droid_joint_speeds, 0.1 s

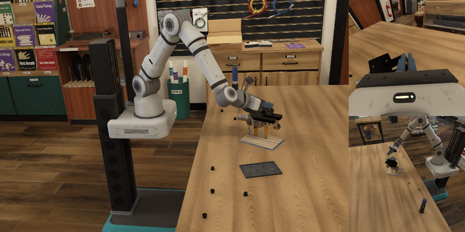R joints 36 35 109 94 61 39, 644 -188 217, 79 51 -35, 54 -84 1, 6. Torso joints 455. Base. Camera 529 -1617 758, -19 91 -38, 98 18 -7

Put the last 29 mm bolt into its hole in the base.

[-0.14, 0.45, -0.22, 0.14, 0.80, -0.34, 1.00, 0.001, 0.000, 0.000, 0.00]
